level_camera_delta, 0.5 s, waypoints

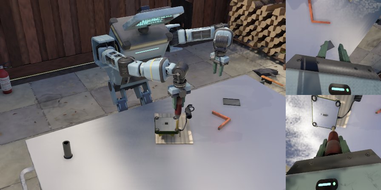R 183 910 1397, 0 100 1, 92 0 40, 36. L 459 898 1748, 0 100 0, -60 0 80, 34. Base. Camera 1170, 0 52 86, 100 0 0

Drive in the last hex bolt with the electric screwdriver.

R500507500500500500465 L500500500 B500500500
